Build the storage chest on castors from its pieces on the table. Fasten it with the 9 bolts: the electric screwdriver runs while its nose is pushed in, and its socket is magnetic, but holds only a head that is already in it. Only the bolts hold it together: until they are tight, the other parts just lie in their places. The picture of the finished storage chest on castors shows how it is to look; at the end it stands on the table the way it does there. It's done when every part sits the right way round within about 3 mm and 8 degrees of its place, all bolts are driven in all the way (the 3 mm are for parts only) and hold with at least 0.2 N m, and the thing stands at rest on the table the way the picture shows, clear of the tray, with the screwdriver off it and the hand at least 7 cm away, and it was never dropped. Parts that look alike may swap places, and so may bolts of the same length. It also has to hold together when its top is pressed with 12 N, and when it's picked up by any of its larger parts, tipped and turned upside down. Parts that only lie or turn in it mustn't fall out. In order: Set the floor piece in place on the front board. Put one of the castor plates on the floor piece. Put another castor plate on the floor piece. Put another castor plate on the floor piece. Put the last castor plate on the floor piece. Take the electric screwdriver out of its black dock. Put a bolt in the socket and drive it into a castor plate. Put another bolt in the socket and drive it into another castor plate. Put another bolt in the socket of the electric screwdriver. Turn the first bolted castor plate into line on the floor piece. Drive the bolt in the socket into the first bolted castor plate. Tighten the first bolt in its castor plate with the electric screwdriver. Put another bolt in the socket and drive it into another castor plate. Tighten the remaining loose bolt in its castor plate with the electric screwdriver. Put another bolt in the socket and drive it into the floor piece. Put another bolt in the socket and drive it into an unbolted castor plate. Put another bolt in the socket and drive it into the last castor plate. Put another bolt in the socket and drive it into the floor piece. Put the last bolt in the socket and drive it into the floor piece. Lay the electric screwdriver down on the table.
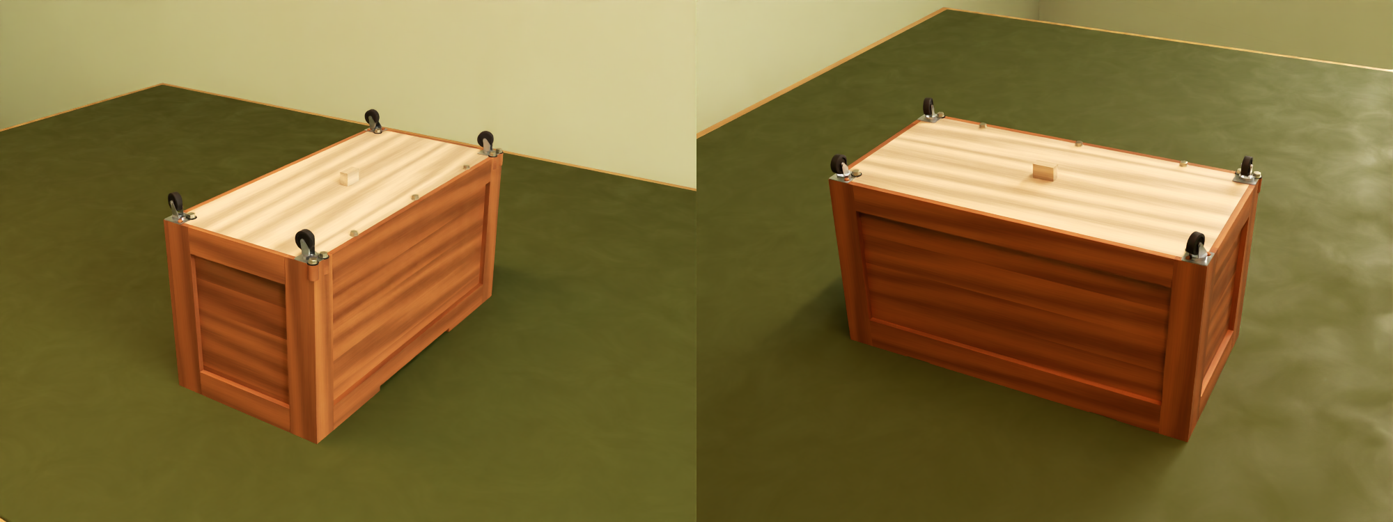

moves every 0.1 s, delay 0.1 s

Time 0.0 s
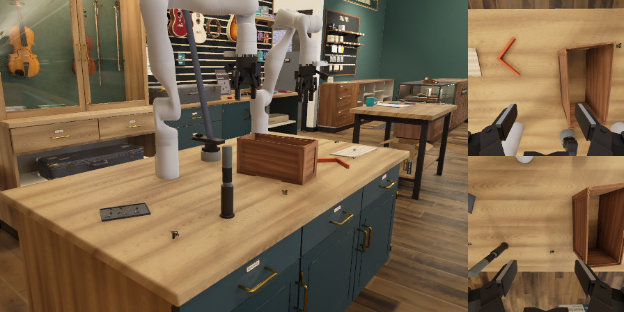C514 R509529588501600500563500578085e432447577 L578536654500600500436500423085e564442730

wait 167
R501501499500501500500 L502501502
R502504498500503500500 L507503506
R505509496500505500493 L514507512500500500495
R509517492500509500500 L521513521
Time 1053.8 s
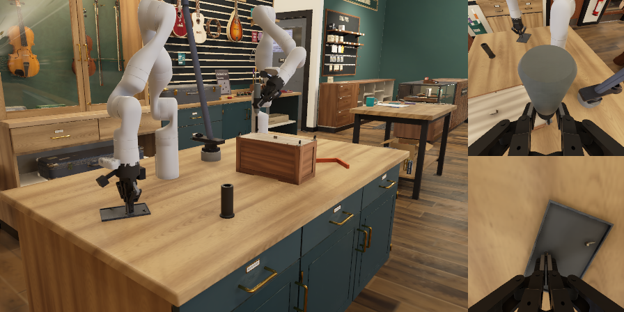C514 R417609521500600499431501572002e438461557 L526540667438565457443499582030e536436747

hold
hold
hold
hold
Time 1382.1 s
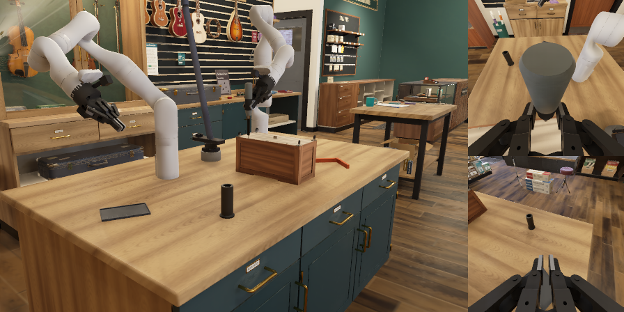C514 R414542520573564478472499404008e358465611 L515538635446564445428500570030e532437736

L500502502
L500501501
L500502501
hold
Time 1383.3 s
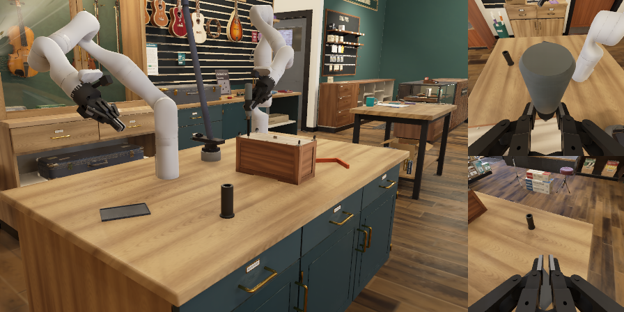C514 R414542520573564478472499404008e358465611 L515539635446563444428500570030e532437735

hold
hold
hold
hold
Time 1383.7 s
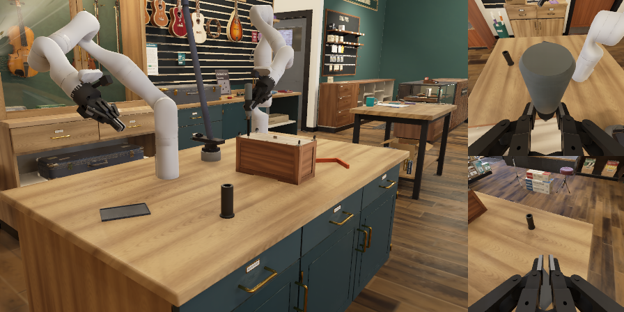C514 R414542520573564478472499404008e358465611 L515539635446563444428500570030e532437735

hold
hold
hold
hold
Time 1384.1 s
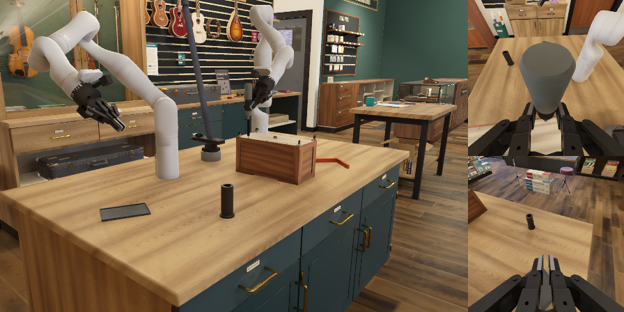C514 R414542520573564478472499404008e358465611 L515539635446563444428500570030e532437735

hold
hold
hold
L500501500
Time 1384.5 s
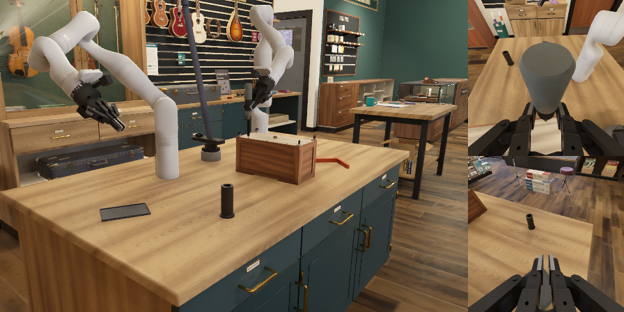C514 R414542520573564478472499404008e358465611 L515539635446563444428500570030e532437735

L500503500
L500504500
Le496501495
L500501501501500501500
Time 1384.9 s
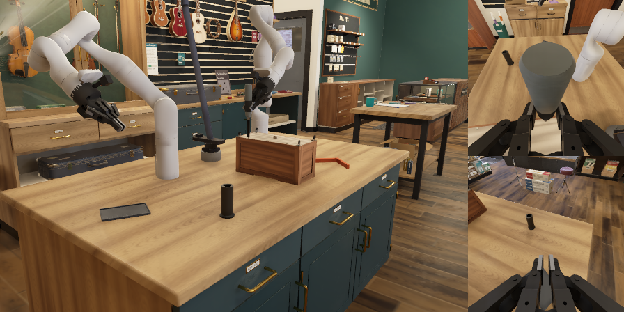C514 R414542520573564478472499404008e358465611 L515540635446563444428500570030e532438734

hold
L500501501
hold
hold
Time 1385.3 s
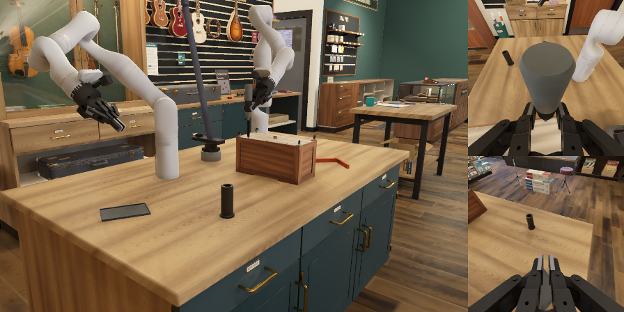C514 R414542520573564478472499404008e358465611 L515540635446563444428500570030e531438734

hold
hold
hold
hold
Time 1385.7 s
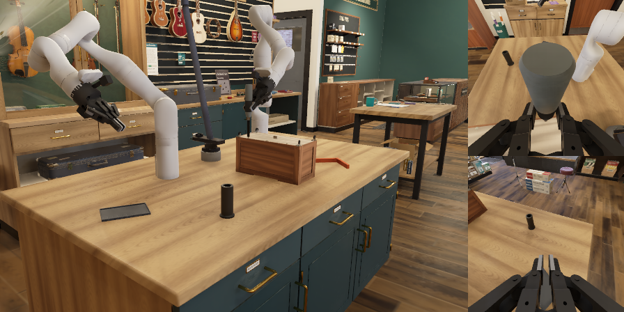C514 R414542520573564478472499404008e358465611 L515540635446563444428500570030e531438734

hold
hold
hold
hold
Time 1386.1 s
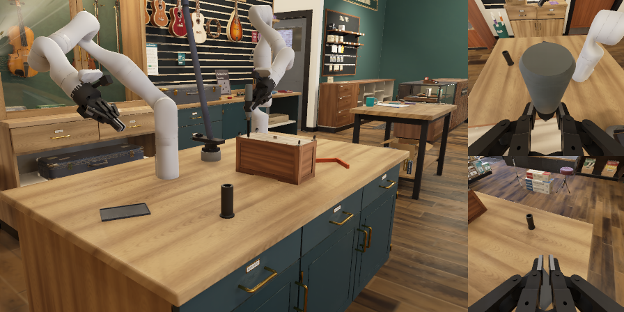C514 R414542520573564478472499404008e358465611 L515540635446563444428500570030e531438734

hold
hold
hold
hold
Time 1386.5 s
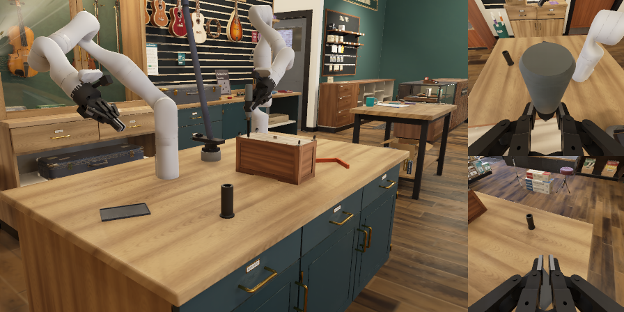C514 R414542520573564478472499404008e358465611 L515540635446563444428500570030e531438734

hold
hold
hold
hold
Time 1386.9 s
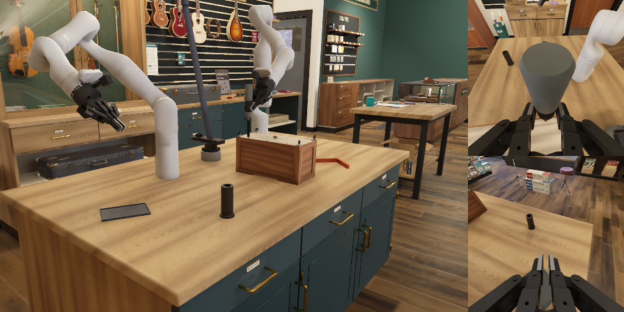C514 R414542520573564478472499404008e358465611 L515540635446563444428500570030e531438734

hold
L500501500
L501501499
hold
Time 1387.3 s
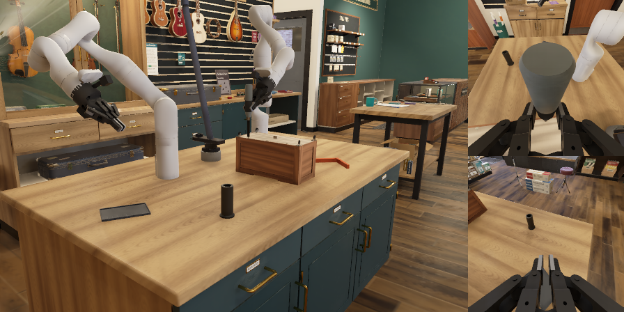C514 R414542520573564478472499404008e358465611 L515540635446563444428500570030e531438733

L501501499
L501501499
hold
L502501499
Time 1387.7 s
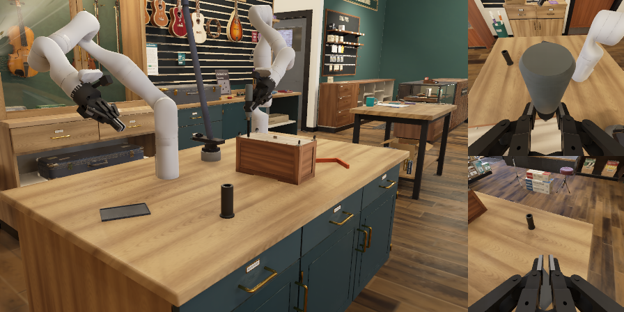C514 R414542520573564478472499404008e358465611 L515540635445563445428499570030e531438733

hold
hold
hold
hold
